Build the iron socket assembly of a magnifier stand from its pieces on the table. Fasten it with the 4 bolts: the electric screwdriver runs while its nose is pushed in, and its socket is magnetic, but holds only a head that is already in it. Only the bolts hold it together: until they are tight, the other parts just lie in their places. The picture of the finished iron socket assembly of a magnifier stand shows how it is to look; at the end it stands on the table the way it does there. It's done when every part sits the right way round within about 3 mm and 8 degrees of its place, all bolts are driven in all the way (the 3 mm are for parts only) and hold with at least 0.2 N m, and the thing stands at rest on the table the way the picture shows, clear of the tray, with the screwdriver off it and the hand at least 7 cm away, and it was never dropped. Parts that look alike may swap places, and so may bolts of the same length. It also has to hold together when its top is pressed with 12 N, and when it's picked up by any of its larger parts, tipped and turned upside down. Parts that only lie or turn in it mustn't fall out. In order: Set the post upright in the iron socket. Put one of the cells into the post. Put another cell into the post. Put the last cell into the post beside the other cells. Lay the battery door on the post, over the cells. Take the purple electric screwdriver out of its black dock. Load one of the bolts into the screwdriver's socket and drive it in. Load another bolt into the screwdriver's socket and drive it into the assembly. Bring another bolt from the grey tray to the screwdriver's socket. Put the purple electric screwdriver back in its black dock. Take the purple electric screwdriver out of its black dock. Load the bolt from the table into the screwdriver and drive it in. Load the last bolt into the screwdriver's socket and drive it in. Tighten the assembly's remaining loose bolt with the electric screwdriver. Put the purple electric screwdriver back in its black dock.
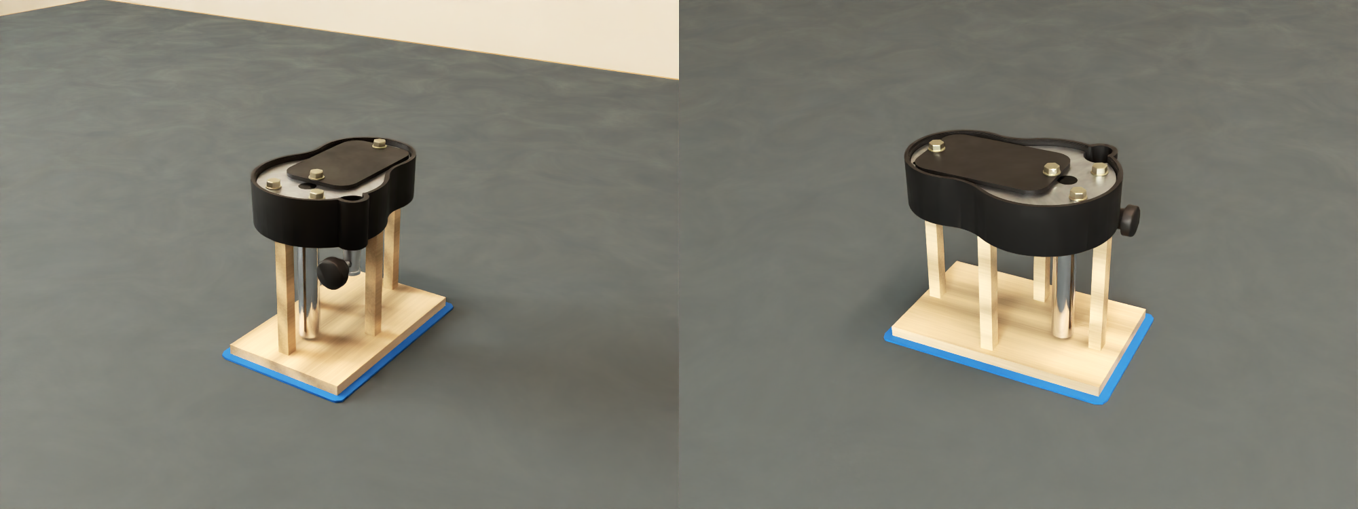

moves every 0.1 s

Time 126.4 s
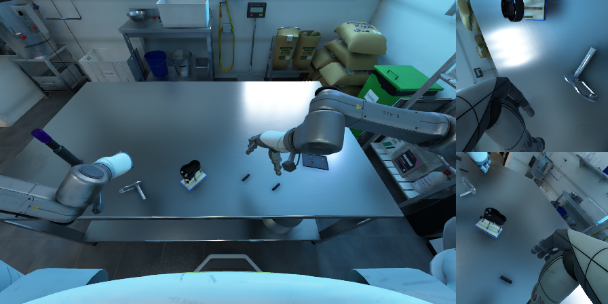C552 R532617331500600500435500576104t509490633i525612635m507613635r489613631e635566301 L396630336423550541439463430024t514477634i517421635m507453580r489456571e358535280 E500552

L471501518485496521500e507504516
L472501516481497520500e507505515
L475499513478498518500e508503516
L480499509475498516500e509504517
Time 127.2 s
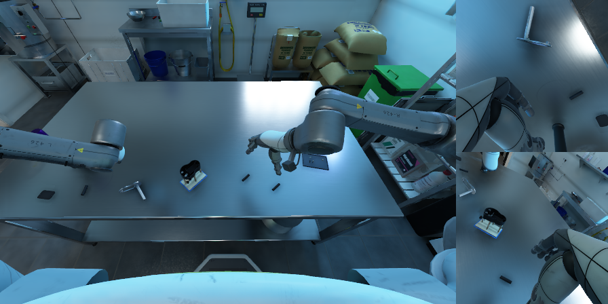C552 R532616331500600500435500576104t509490633i525612635m507613635r489613631e635566301 L379629344405530513468407480024t514477634i517421635m507453580r489456571e364537292 E500552

L513497494467505494500e510503516
L520497493468506490500e510503516
L526497492469508486500e511504515
L530496491471509483500
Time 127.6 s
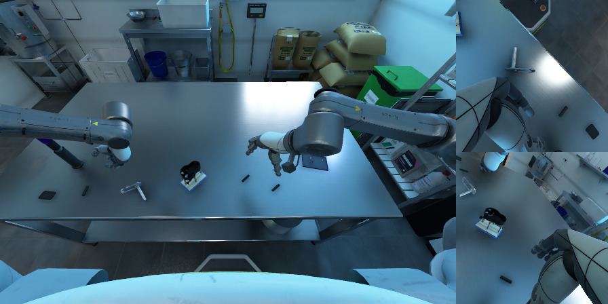C552 R532617331500600500435500576104t509490633i525612635m507613635r489613631e635566301 L387630340412547504456415528024t514477634i517421635m507453580r489456571e368539298 E500552

L533493491474509481500e509503512
L534491491477509480500
L534492490480509479500
L532491492483509480500
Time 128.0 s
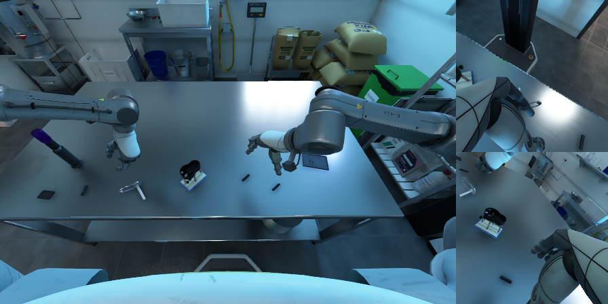C552 R532616331500600500435500576104t509490633i525612635m507613635r489613631e635566301 L402627336429571496442446561024t514477634i517421635m507453580r489456571e371538302 E500552

L528490493486508482500
L524491494489506484500
L520492495492505487500
L514494496494503491500
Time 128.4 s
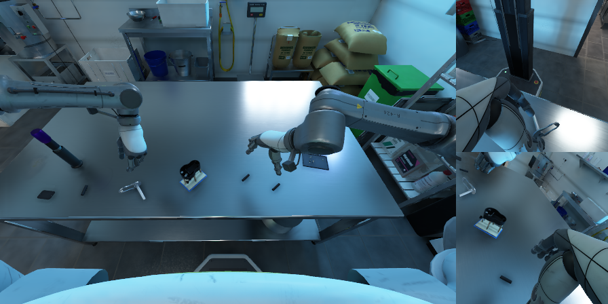C552 R532616330500600500435500576104t509490633i525612635m507613635r489613631e635566300 L413624334447584490440471574024t514477634i517421635m507453580r489456571e373539304 E500552

L507497497497502495500
hold
L500499498
hold
hold
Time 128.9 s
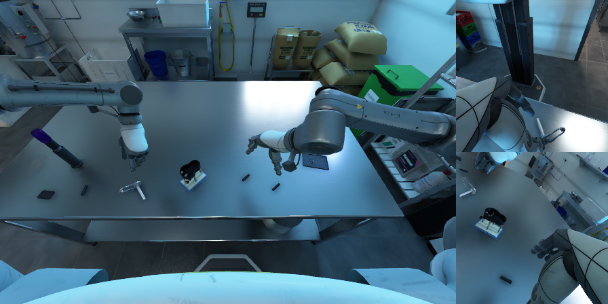C552 R532616330500600500435500576104t509490633i525612635m507613635r489613631e635566301 L415623333451586489440476576024t514477634i517421635m507453580r489456571e373539304 E500552

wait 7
L501501499t500499500i499501500
L500507499i499502500
L500515499t501496500i500501500
L500524499i500504500
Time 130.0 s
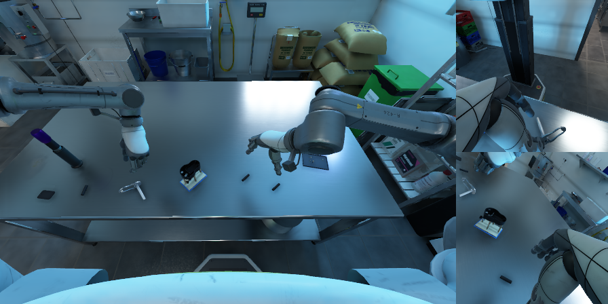C552 R532616331500600500435500576104t509490633i525612635m507613635r489613631e635566301 L415627333451586488440476576022t514476634i516422635m507453580r489456571e373541305 E500552

L500531499500500500500t501493499i501506499m500500499r500500499
L501534499t502480495i503519496m500500497r500500497
L502532499500500500500t502476492i503523493m500500496
L501525498t503469487i504530488r500500497
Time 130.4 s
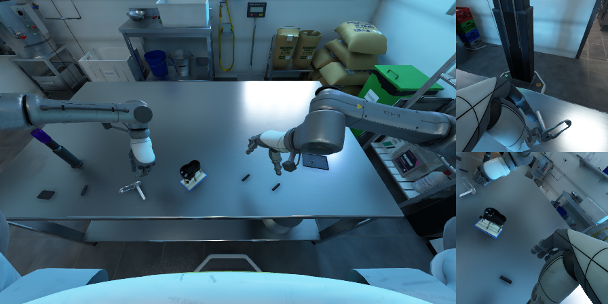C552 R532616330500600500435500576104t509490633i525612635m507613635r489613631e635566300 L415641333451586487440477576000t517458631i519440632m507453577r489456569e375550307 E500552

L501517499t502476489i504523489m500500497r500500497
L500508499t501484494i502515494m500500497r500500497
L501502499t497516505i497486505m500500504r500500504
Lt497516505
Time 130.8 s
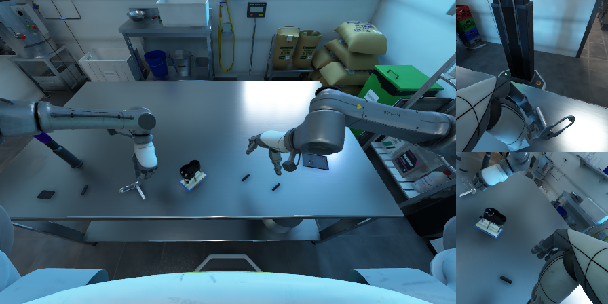C552 R532616330500600500435500576104t509490633i525612635m507613635r489613631e635566300 L416646333451586488440476576000t518455630i522442632m507453575r489456567e376553308 E500552

Li495487503
Li497495501m500500502
hold
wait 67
L499500498
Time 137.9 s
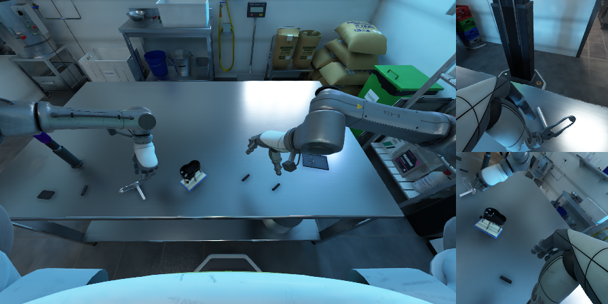C552 R532616330500600500435500576104t509490633i525612635m507613635r489613631e635566300 L416646333451586488440476576011t515469634i516429636m507453580r489456571e376553308 E500552

L497503497
L495507495
L492510494
L491511494501500501500
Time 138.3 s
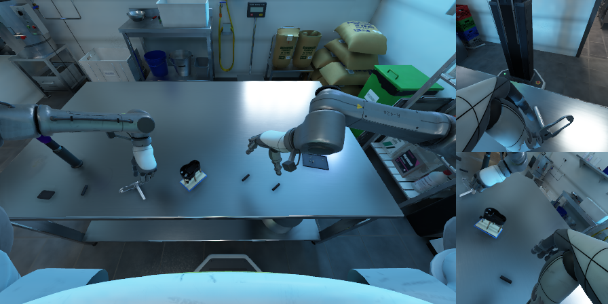C552 R532616330500600500435500576104t509490633i525612635m507613635r489613631e635566300 L413649332451586488440476576012t515469634i516429636m507453580r489456571e375555307 E500552

L492510494
L494509495
L495508497
L496506498
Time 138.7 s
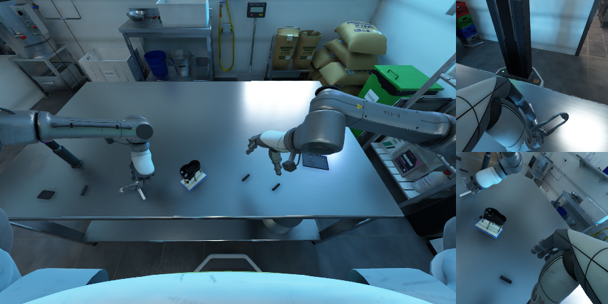C552 R532616331500600500435500576104t509490633i525612635m507613635r489613631e635566301 L411653330450586488440475576012t515469634i516429636m507453580r489456571e374557305 E500552

L497504498
L498502498
hold
hold
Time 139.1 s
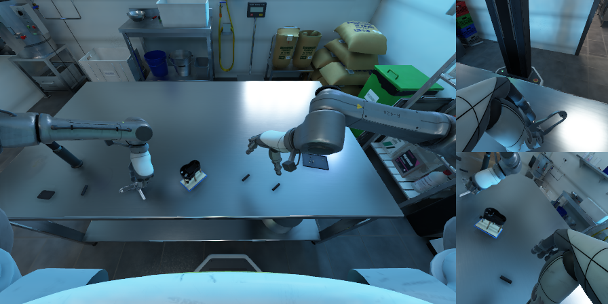C552 R532616331500600500435500576104t509490633i525612635m507613635r489613631e635566301 L410655330450586488440475576012t515469634i516429636m507453580r489456571e374558305 E500552

Lt500497500i500504500
Lt500496499i500504499
Lt501491498i501509498m500500498r500500498
Lt501487496i502512496m500500496r500500497
Lt500492498i501507498r500500497
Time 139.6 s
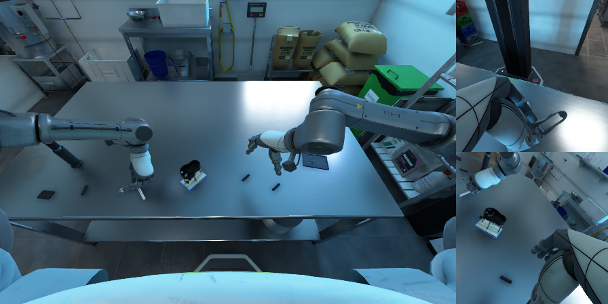C552 R532616331500600500435500576104t509490633i525612635m507613635r489613631e635566301 L410655330450586488440475576000t517461632i518439634m507453578r489456570e374558305 E500552

Lt500493498i501506498m500500496r500500497
Lt499496499m500500497r500500497
Lt500495499i501504499m500500497r500500497
Lt500495499m500500497r500499497
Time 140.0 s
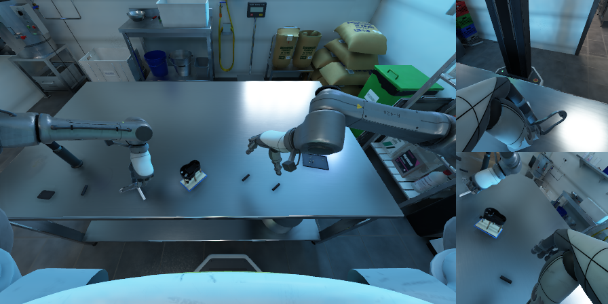C552 R532616330500600500435500576104t509490633i525612635m507613635r489613631e635566301 L410655330450586488440475576000t517457632i518442633m507453574r489456566e374557305 E500552

Lt500495499i501504499m500500497r500499497
Lt499495499i500505499m500500497r500499497
L500500499t500495498m500500497r500499497
Lt500494498i501506498m500499497
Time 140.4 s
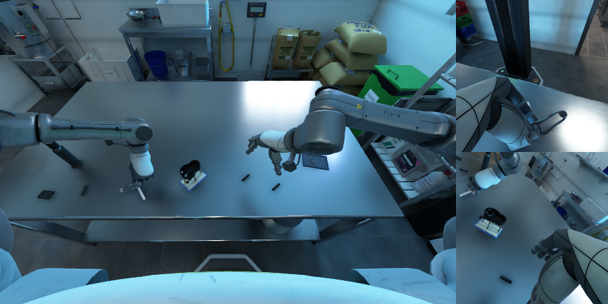C552 R532616331500600500435500576104t509490633i525612635m507613635r489613631e635566301 L410655330450586488440475576000t517457632i518442633m507453570r489455562e374557305 E500552

Lt500493498i501506498r500499498
Lt500493498m500499498r500499499
Lt500493498
Lt500493498i501506498
Lt500493498
Lt500493498i501507498
Lt500492498
Lt500492497
Lt500491497i501507497
Lt500491497i501508497
Lt500491497
Lt500491497
Lt500491497
Lt500491497
Lt500491497
L500499499t501482492i503517492m500500502r500500501
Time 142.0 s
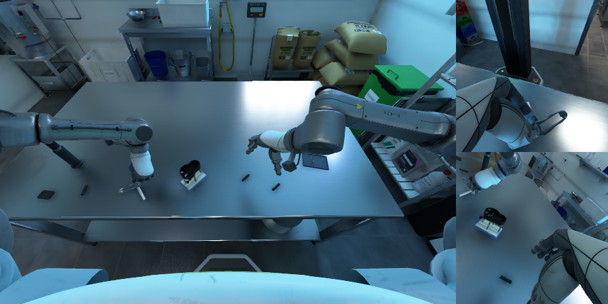C552 R532616331500600500435500576104t509490633i525612635m507613635r489613631e635566301 L410655330450586488440475576000t517456633i518443634m507452567r489454560e374558305 E500552

L500496499t503469484i506529483
L500490499t504465481i507533480m500500501e500492501
L500481499t504466481
L501476500500498499500t504466481m500500499r500500499
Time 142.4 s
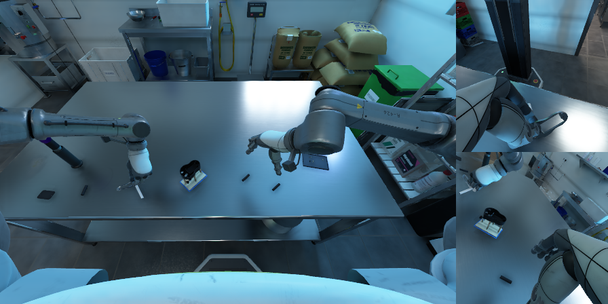C552 R532616330500600500435500576104t509490633i525612635m507613635r489613631e635566300 L410649330450586488440475576000t518455632i518444634m507452569r489454561e373554304 E500552

L503476500500495498500t504466481
L504480501501492497500t504467481i507533479
L505485502502488496500t504467481
L506489503502484495500t504467481
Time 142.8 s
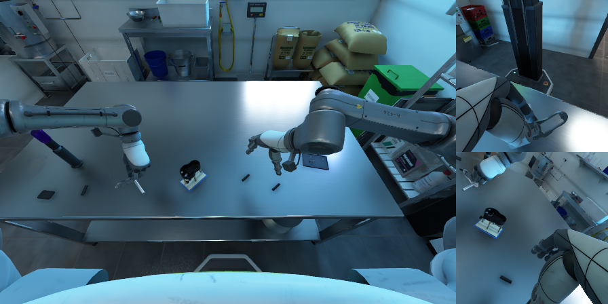C552 R532616331500600500435500576104t509490633i525612635m507613635r489613631e635566300 L412642331457589484428477566000t518455632i518443634m507452568r489454560e370549301 E500552

L507491503502483494500t504467481
L507491503501483494500t504467481
L508491503501482495500t504467481
L508491502501482495500t504467481e495494493
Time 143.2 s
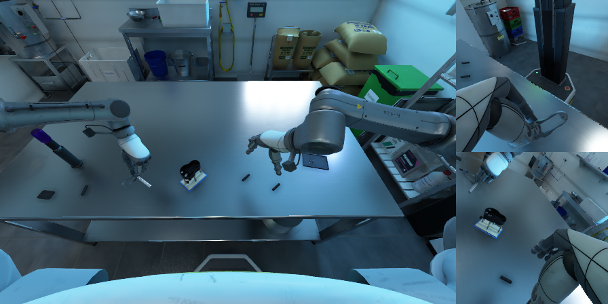C552 R532616331500600500435500576104t509490633i525612635m507613635r489613631e635566300 L416638332469592475412482544000t518455632i518443634m507452568r489454560e367547297 E500552

L508491502500482495500t503467481
L508491503499482496500t503467482
L508491502499482496500t503467482
L507492502499482496500t503467482
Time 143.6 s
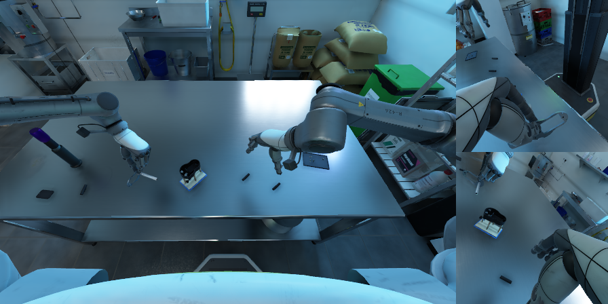C552 R532615331500600500435500576104t509490633i525612635m507613635r489613631e635565301 L420634333482593468402488519000t518455632i518444634m507452568r489454560e364544293 E500552

L507492502498482496500t503467481
L507491502497482497500t503467481
L507491502497483498500t503467482
L508492502496483498500t503467482
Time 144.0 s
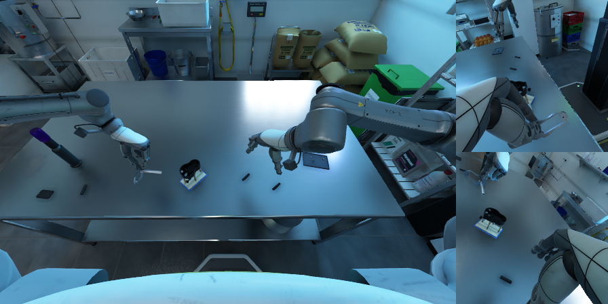C552 R532615331500600500435500576104t509490633i525612635m507613635r489613631e635565301 L423630335495592461401492493000t518455632i518444634m507452568r489454560e362543289 E500552

L508492502495482498500t503467482e498495496
L507491502495482498500t503467482
L507491503495482498500t503467482
L508492502494483499500t503467482
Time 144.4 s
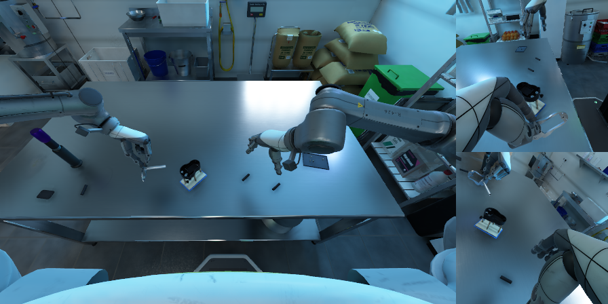C552 R532615331500600500435500576104t509490633i525612635m507613635r489613631e635565301 L427628336509588454406493467000t518455632i518444634m507452568r489454560e360541286 E500552

L508492502493483499500t503467482
L508492502493483500500t503467482
L509492502492484500500t503467482
L509492502492484500500t503467482e501494501
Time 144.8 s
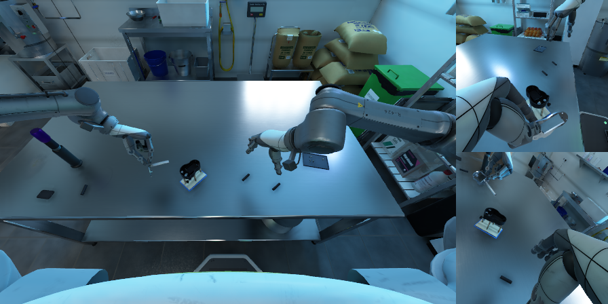C552 R532615331500600500435500576104t509490633i525612635m507613635r489613631e635566301 L431624337522582447417487446000t518455632i518444634m507452568r489454560e360539285 E500552

L508492502491484500500t503467482
L507493501491484501500t503467482
L508494502490485501500t503467482
L509495502490486501500t503467482
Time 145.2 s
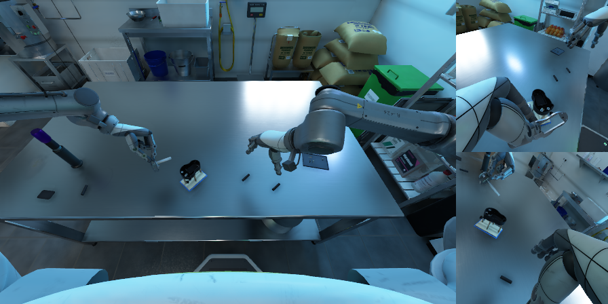C552 R532616331500600500435500576104t509490633i525612635m507613635r489613631e635566301 L435622338534574442432477431000t518455632i518444634m507452568r489454560e360537285 E500552

L509496502489486502500t503467482
L508497502489486502500t503467482
L507497502489486502500t503467482
L507497502488487502500t503467482e506494509
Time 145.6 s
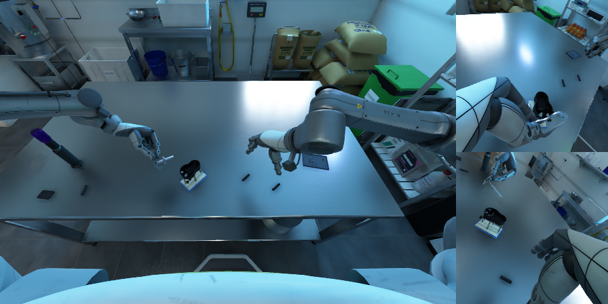C552 R532616331500600500435500576104t509490633i525612635m507613635r489613631e635566301 L438621340544565438448463423000t518455632i518444634m507452568r489454560e361536286 E500552

L508498501487488502500t503467482
L509499502487488503500t503467482
L509500502486489503500t503467482
L508500502486489503500t503467482
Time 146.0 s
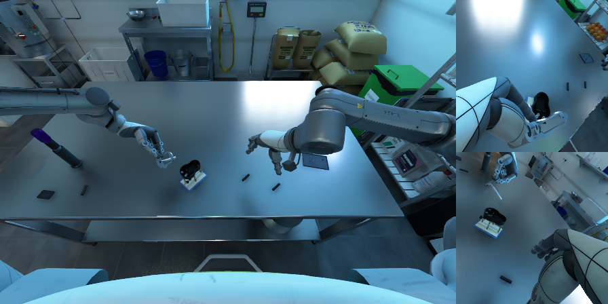C552 R532616331500600500435500576104t509490633i525612635m507613635r489613631e635566301 L442621341553553434463445425000t518455632i518444634m507452568r489454560e364534290 E500552

L508500501486489503500t503467482
L509499502486490503500t503467482
L508500502485491504500t503467482
L508501503484492504500t503467482
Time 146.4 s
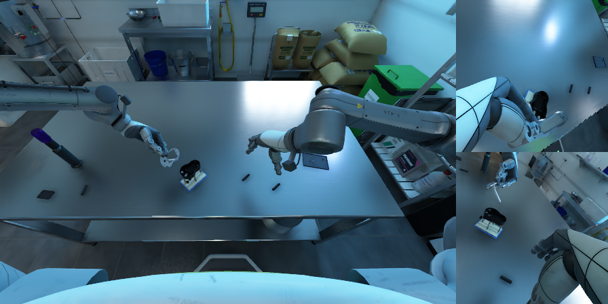C552 R532616331500600500435500576104t509490633i525612635m507613635r489613631e635566301 L445621342561541432477427435000t518455632i518444634m507452568r489454560e367533295 E500552

L508501503484492504500t503468482
L509501502484493503500t503468482e514501518
L509501501484493503500t503468482
L508501501484494504500t503468482
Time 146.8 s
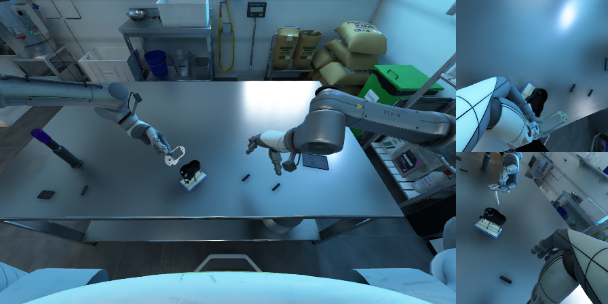C552 R532616330500600500435500576104t509490633i525612635m507613635r489613631e635566300 L449621343567527431488412453000t518455632i518444634m507452568r489454560e372534302 E500552

L508503501483494504500t503468482
L509505501483495504500t503468482
L509507501483496504500t503468482e514518517
L509507502483497503500t503468482e513524515
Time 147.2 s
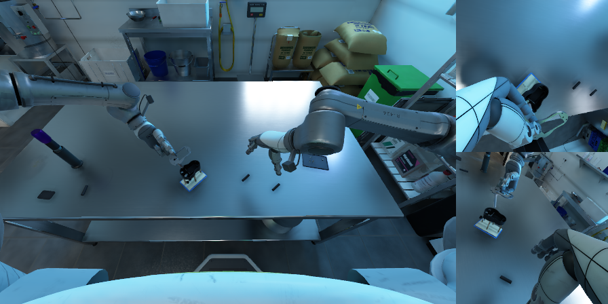C552 R532616330500600500435500576104t509490633i525612635m507613635r489613631e635566300 L453624344571513431496403477000t518455632i518444634m507452568r489454560e377539309 E500552

L508508501482497503500t503468482e513527514
L508507501484497503500t503468482
L507504500489498503500t503468482e510518509
L505503499493499502500t503468482
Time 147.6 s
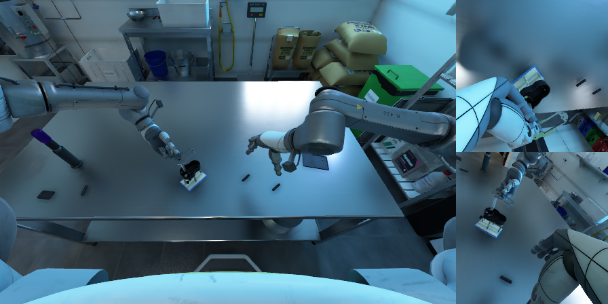C552 R532615330500600500435500576104t509490633i525612635m507613635r489613631e635565300 L456625344573502432501400498000t518455632i518444634m507452568r489454560e382546313 E500552

Lt503468482
Lt503468482
L500499498500500499500t503468482
Lt502468482
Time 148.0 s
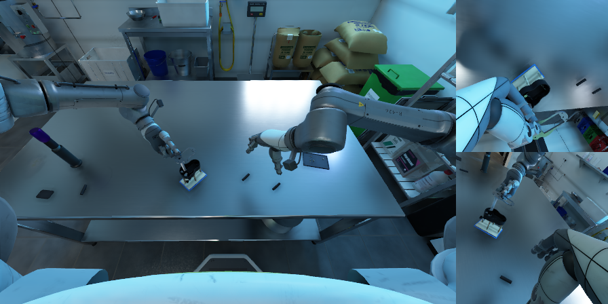C552 R532615330500600500435500576104t509490633i525612635m507613635r489613631e635565301 L456625344574500432500400499000t518455632i518444634m507452568r489454560e382547314 E500552

Lt502468482
Lt502468482i507534478
Lt502468482
Lt502468482
Lt503468482
Lt503468482
Lt503468482
Lt503468482
Lt503468482
Lt503468482
Lt503468482
Lt502468482
Lt502468482
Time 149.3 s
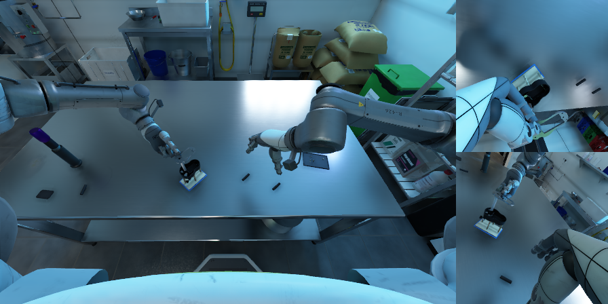C552 R532615330500600500435500576104t509490633i525612635m507613635r489613631e635565301 L456625344574500432500400499000t518455632i518444634m507452568r489454560e382547314 E500552

Lt502468482
Lt502468482
Lt502468482
Lt502468482
Lt502468482
Lt502468482
Lt502468482
Lt502468482
Lt502468482
Lt502468482
Lt502468482
Lt502468482
Lt502468482
Lt502468482
Lt502468483
Lt502468483
Lt502468483
Lt502468482
Lt502468482
Lt502468482
Lt502468482
Lt502468482
Lt502468483
Lt502468483
Lt502468483
Lt502468483
Lt502468483
Lt502468482
Lt502468482
Lt502468482
Lt502468483
Lt502468483
Lt502468483
Lt502468483
Lt502468483
Lt502468483
Lt502468483
Lt502468483
Lt502468483
Lt502468483
Lt502468483
Lt502468483
Lt502468483
Lt502468483
Lt502468483
Lt502468483
Lt502468483
Lt502468483
Lt502468483
Lt502468483
Lt502468483
Lt502468483
Lt502468483
Lt502468483
Lt502468483
Lt502468483
Lt502468483
Lt502468483
Lt502468483
Lt502468483
Lt502468483
Lt502468483
Lt502468483
Lt502468483
Lt502468483
L500500499500499501500t502468483
L501501498501498503500t502468483
L501502497502497505500t502468483e496500496
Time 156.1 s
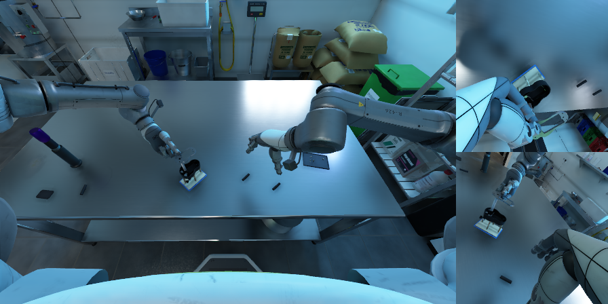C552 R532615330500600500435500576104t509490633i525612635m507613635r489613631e635565301 L456625344575502433502400499000t518455632i518444634m507452568r489454560e382547313 E500552

L501504497502496505500t502468483
L501506497502496505500t502468483e496503497
L501507498t502468483
L500508498500499502500t502468483
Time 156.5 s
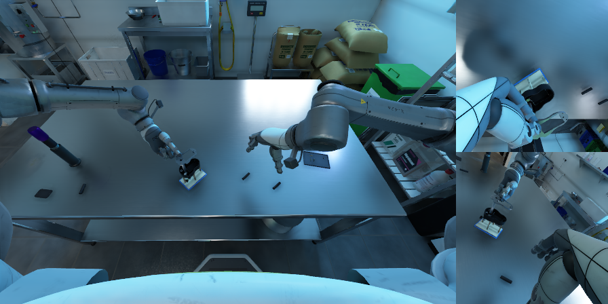C552 R532613330500600500435500576104t509490633i525612635m507613635r489613631e635564301 L457626344577509437509400497000t518455632i518444634m507452568r489454560e380546311 E500552

L501506499t502468483
L501504499t502468483
Lt502468483
L500500499t502468483
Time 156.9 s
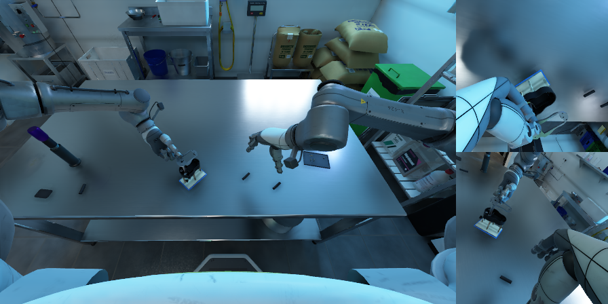C552 R532613330500600500435500576104t509490633i525612635m507613635r489613631e635564301 L457629344577509437510401497000t518455632i518444634m507452568r489454560e380547312 E500552

Lt502468483
Lt502468483
Lt502468483
Lt502468483
Lt502468483
Lt502468483
Lt502468483
Lt502468483
Lt502468483
Lt502468483
Lt502468483
Lt502468483
Lt502468483
Lt502468483
Lt502468483
Lt502468483
Lt502468483
Lt502468483
Lt502468483
Lt502468483
Lt502468483i507534477
Lt502468483
Lt502468483
Lt502468483
Lt502468483i507534478
Lt502468483
Lt502468483
Lt502468483
Lt502468483
Lt502468483
Lt502468483
Lt502468483
Lt502468483
Lt502468483
Lt502468483
Lt502468483
Lt502468483
Lt502468483
Lt502468483
Lt502468483
Lt502468483
Lt502468483
Lt502468483
Lt502468483
Lt502468483
Lt502468483
Lt502468483
Lt502468483
Lt502468483
L500499498t502468483
L500500498t502468483
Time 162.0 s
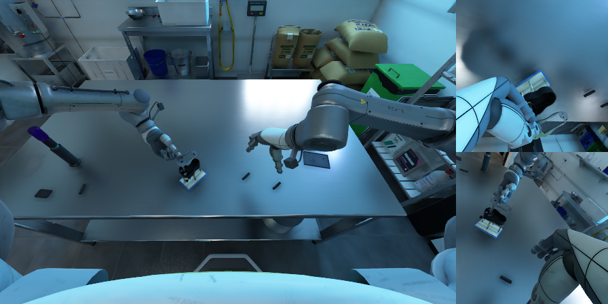C552 R532613330500600500435500576104t509490633i525612635m507613635r489613631e635564301 L457629344577509437510401497000t518455632i518444634m507452568r489454560e380547312 E500552

L499501498t502468483
L500501499t502468483
L500501499t502468483
Lt502468483
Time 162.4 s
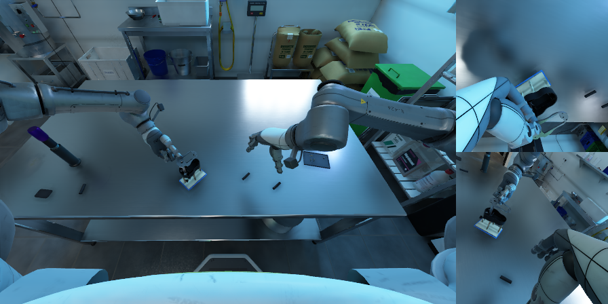C552 R532613330500600500435500576104t509490633i525612635m507613635r489613631e635564301 L457630344577509437510401497000t518455632i518444634m507452568r489454560e380547312 E500552

L500500499t502468483
L500500499t502468483
L500501499t502468483
Lt502468483
L500501499t502467482
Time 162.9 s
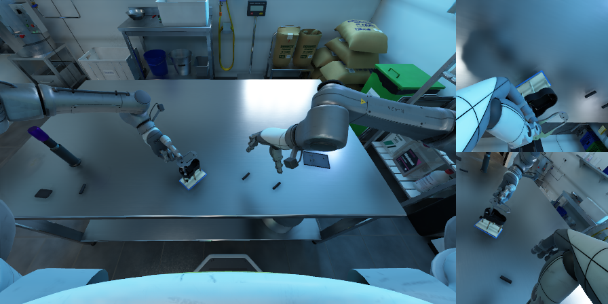C552 R532613330500600500435500576104t509490633i525612635m507613635r489613631e635564301 L457630344577509437510400497000t518456633i519445633m507452568r489454560e380548312 E500552

Lt502467482
Lt503467482
Lt503467482
Lt503467482
Lt503467482
Lt503467482
Lt503466482i507532479
Lt503466482
Lt503466482
Lt503466482
Lt503466482
Lt503466482
Lt503466482
Lt503466482
Lt503466482
Lt503466482
Lt503466482
Lt503466482
Lt503466482
Lt503466482
Lt503466482
Lt503466482
Lt503466482
Lt503466482
Lt503466482
Lt503466482
Lt503466481
Lt503466481
Lt503466481
Lt503466481
Lt503466481
Lt503466481
Lt503466481
Lt503466481
Lt503466481
Lt503466481
Lt503466481
Lt503466481
Lt503466481
Lt503466481
Lt503466481
Lt503466481
Lt503466481
Lt503466481
Lt503466481
Lt503466481
Lt503466481
Lt503466481
Lt503466481
Lt503466481
L500500498t503466481
L500499498t503466481
L500498499t503466481
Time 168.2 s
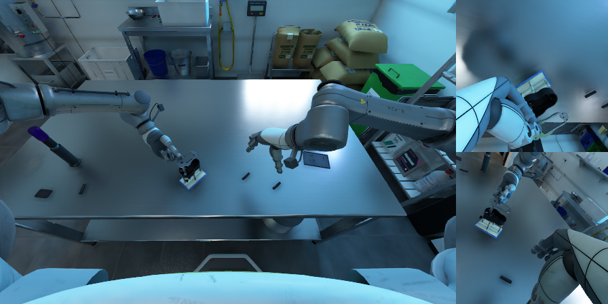C552 R532613330500600500435500576104t509490633i525612635m507613635r489613631e635564301 L457630344577509437510400497000t518456633i518445633m507452568r489454560e380548312 E500552

L500497499t503466481
L501495499t503467482
L501495498t503467482
L500496498t503467482
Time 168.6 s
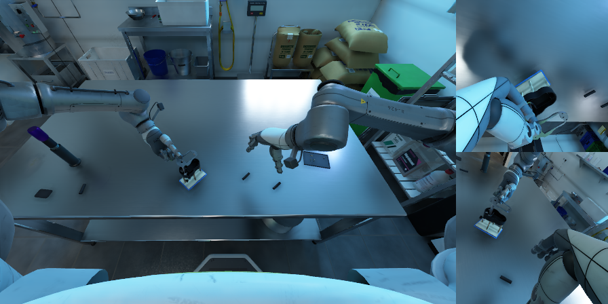C552 R532613330500600500435500576104t509490633i525612635m507613635r489613631e635564301 L457629344577509437510401497000t518455633i518445633m507452568r489454560e380547312 E500552

Lt503467482
Lt503467482
Lt503467482
Lt503467482
Lt503467482
Lt503467482
Lt503467482
Lt503467482
Lt503467482
Lt503467482
Lt503467482
Lt503467482
Lt503467482
Lt503467482
Lt503467482
Lt503467482
Lt503467482
Lt503467482
Lt503467482
Lt503467482
Lt503467482
Lt503467482
Lt503467482
Lt503467482
Lt503467481
Lt503467481
